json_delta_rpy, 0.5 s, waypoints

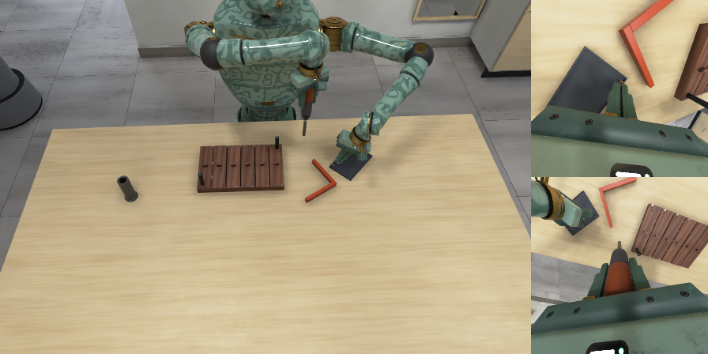R 440 122 296, 1 0 -100, 50 -87 0, 34. L 486 255 46, -2 -36 -93, -24 -90 36, 2. Base. Camera 1361 -21 1190, -58 0 -82, 2 100 -1

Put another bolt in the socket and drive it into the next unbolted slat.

{"right": {"position": {"x": -0.1, "y": -0.3, "z": 0.9}, "grip": 0.00}, "left": {"position": {"x": -17.9, "y": -34.3, "z": 20.8}, "rotation": {"roll": -22.9, "pitch": -21.6, "yaw": -23.7}, "grip": 0.00}, "base": {"forward": -0.1, "left": 0.0, "turn_left": 0.0}}
